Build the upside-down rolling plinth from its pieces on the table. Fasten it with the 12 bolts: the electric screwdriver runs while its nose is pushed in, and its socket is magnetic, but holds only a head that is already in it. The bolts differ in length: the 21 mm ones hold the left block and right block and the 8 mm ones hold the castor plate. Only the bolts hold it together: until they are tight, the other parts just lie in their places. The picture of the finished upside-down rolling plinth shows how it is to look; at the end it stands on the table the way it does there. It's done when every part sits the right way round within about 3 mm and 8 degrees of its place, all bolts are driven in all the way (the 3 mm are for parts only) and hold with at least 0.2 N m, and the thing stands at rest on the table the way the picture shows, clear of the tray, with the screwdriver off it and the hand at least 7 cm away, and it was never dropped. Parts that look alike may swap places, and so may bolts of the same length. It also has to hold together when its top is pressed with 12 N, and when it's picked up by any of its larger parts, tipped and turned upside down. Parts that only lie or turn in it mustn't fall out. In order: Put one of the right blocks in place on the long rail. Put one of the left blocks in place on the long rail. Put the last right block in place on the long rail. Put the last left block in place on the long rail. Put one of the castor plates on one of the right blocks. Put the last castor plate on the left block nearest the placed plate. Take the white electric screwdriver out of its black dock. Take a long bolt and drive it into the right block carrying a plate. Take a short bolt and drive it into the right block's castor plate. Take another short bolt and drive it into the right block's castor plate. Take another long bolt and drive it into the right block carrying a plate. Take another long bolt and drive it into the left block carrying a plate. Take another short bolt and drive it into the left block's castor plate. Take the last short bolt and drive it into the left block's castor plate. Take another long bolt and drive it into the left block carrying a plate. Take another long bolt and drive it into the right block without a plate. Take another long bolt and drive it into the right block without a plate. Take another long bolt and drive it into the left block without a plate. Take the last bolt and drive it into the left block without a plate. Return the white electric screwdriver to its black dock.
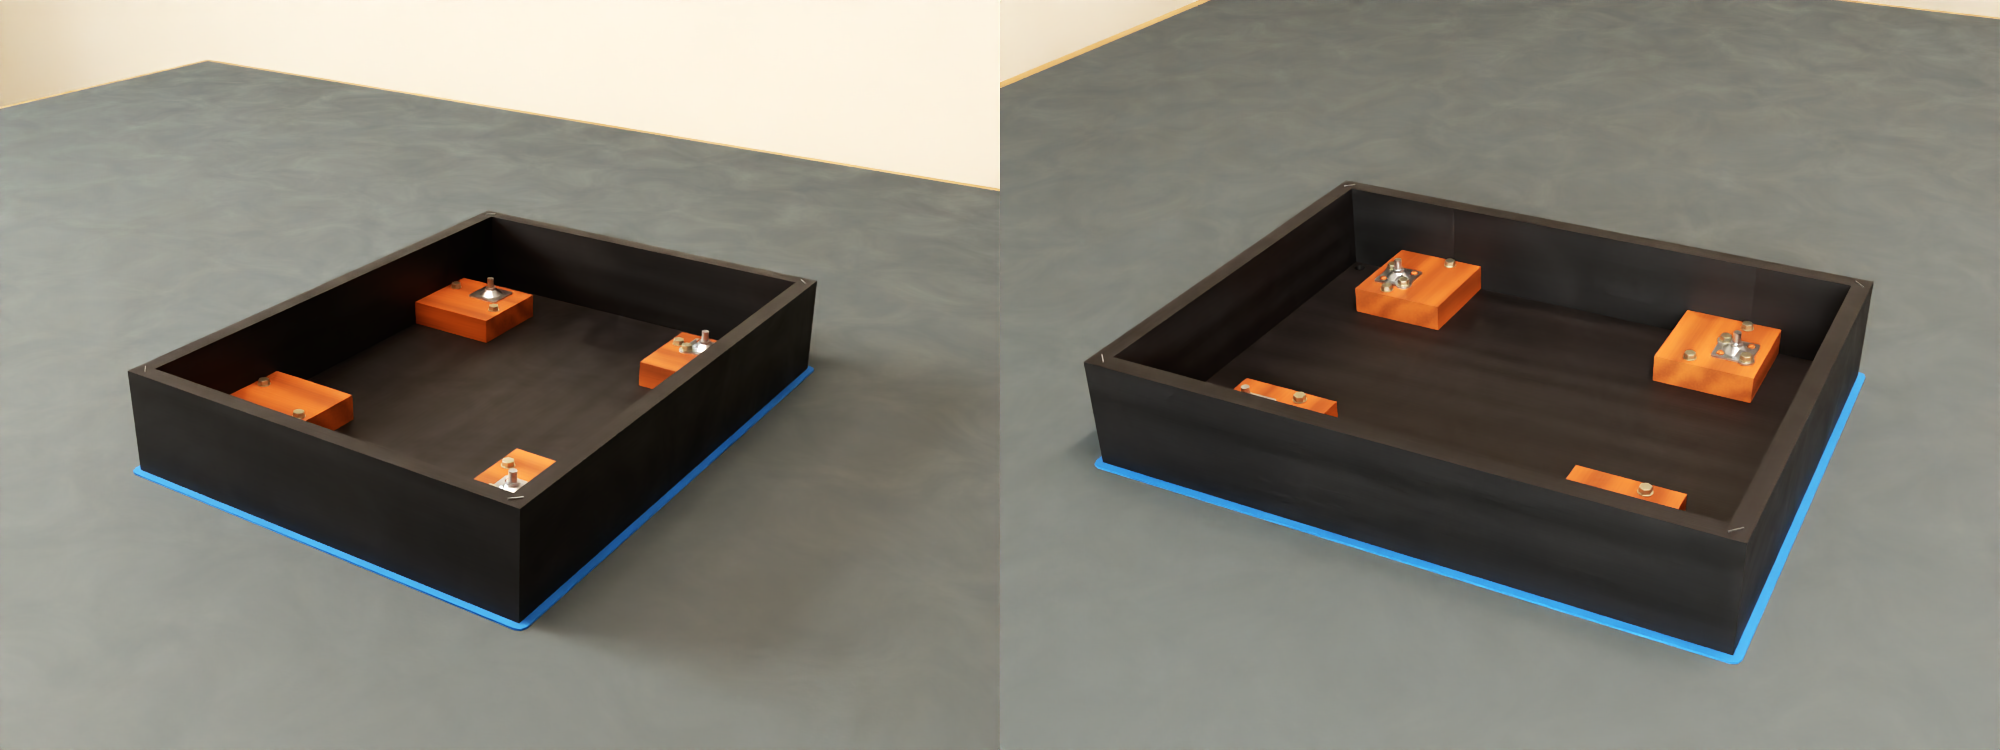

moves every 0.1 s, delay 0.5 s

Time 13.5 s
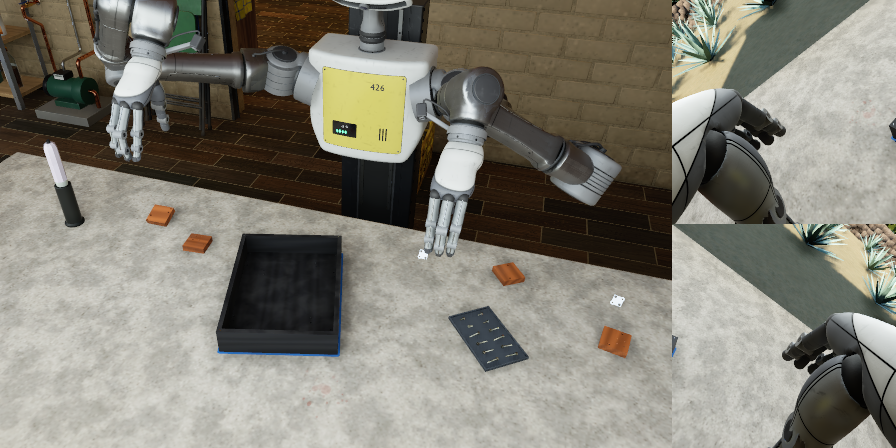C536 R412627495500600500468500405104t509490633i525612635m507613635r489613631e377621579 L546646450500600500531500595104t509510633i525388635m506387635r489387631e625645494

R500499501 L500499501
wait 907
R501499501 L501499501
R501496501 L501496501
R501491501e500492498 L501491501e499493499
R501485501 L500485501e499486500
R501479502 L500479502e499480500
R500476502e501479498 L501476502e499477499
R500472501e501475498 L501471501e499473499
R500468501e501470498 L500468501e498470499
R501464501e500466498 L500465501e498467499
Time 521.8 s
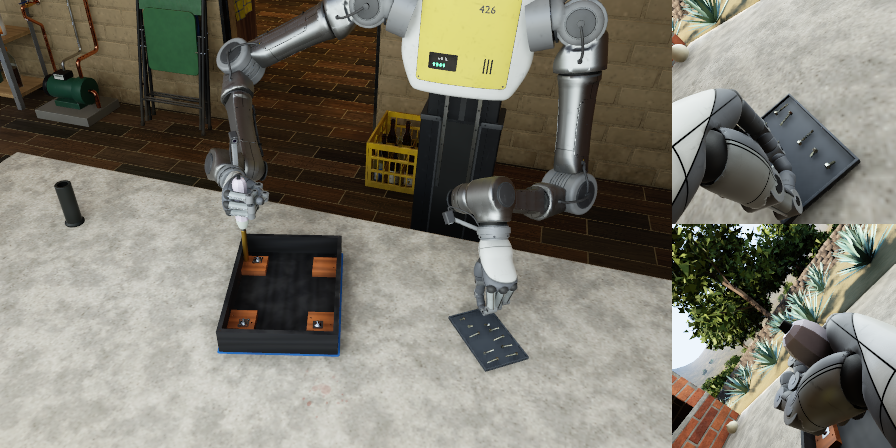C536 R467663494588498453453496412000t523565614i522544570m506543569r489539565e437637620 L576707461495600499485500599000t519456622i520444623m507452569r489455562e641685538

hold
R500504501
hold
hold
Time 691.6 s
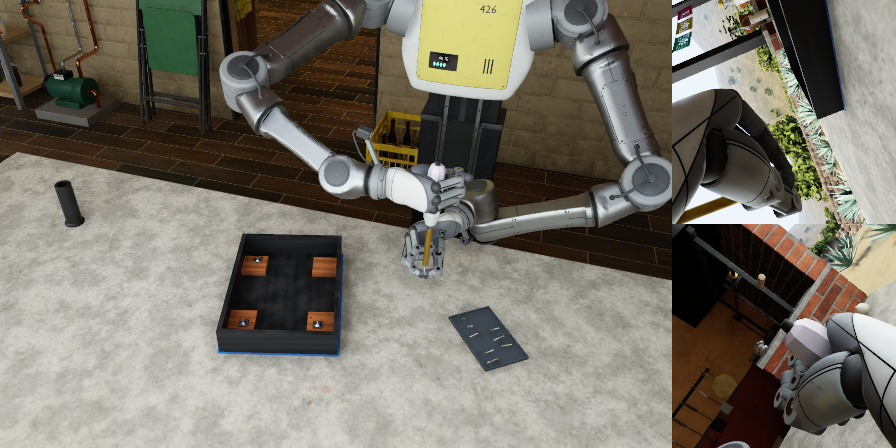C536 R560630467595496530530497405000t523566614i522544569m506544569r489540564e452618543 L544684460487525404599509488000t519455622i520444623m507452570r489454563e659652496

hold
Ri501507494r499507493
L501498502t500494498i501505498m500500501
L501497509t501486494i502513493r500500501
L502499517t503477488i505521486r500501500
L502512519t503475486i505523483m500500499r500500499
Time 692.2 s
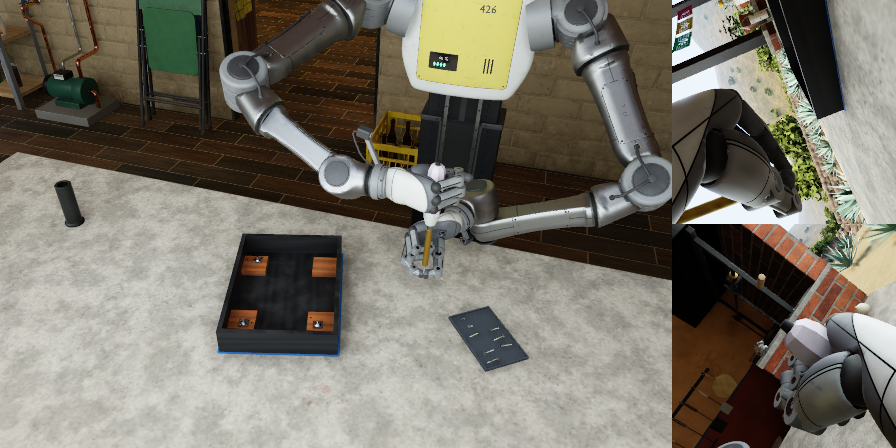C536 R560630467595496530530497405000t523566614i522544569m505543569r489540564e452618543 L544684460487525404599509488000t519455622i520444623m507452570r489454563e659652496

R499499502 L502526515t503475486i504523483m500499498r500499498e497514511
R491501504500502501500m501505496 L502529509t503475486m500499498r500499498
R480503507500504501500 L501523504t503475486m500499498r500499498
R466505512499506500500 L501513501t502479489i504520486m500500499
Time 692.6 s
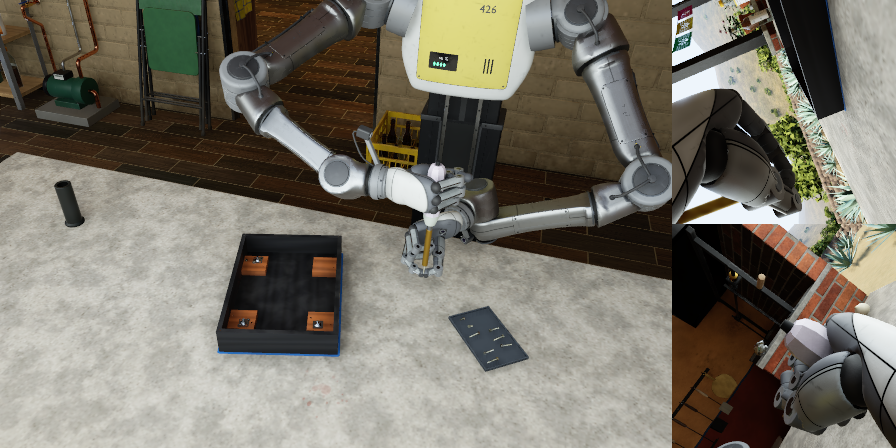C536 R560630467595496530530497405000t523566614i522544569m505543569r489540564e452618543 L544683461486525404599509488000t519453622i521445623m507452571r489454563e659653496

R457507517499508500500r500508494 L500504501t502479489
R452507519499509500500i501506493 Lt502478489r500500501
R451508519500509500500 Lt502478489m500500501
R451508518500509500500 Lt502479490i504519487
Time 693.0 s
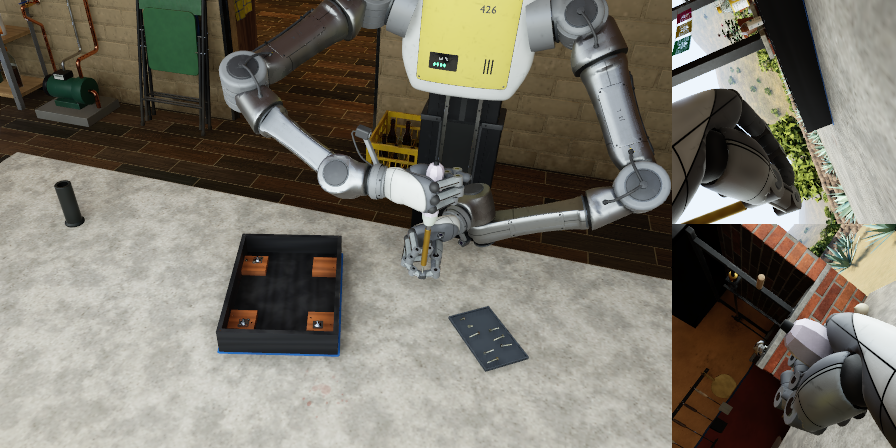C536 R557631468596496528528497404000t523566614i522544569m506544569r489540564e449618546 L545693467487525404599509488000t519453621i520446623m507451569r489454561e658659501

R451508518500510500500 Lt502482491i503517489
R450507518499510500500m499505495r499507493 Lt502483492i503516490m500501501r500501501
R450507518499509500500 Lt502483492
R451508518500509500500 Lt502483492m500501501
